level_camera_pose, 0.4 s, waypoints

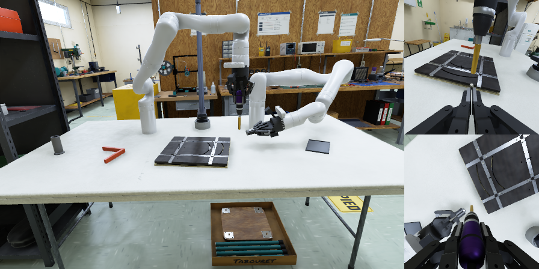R 164 188 1015, 0 100 -1, -82 0 58, 31. L 221 349 1014, -96 26 1, -3 -14 99, 1. Camera 430, -1 33 94, 100 4 0
R541547504500600499418500558031 L555587504404526501497486599001

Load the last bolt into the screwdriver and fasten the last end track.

R541547504499600499418500558021 L547590504402522501501500600000
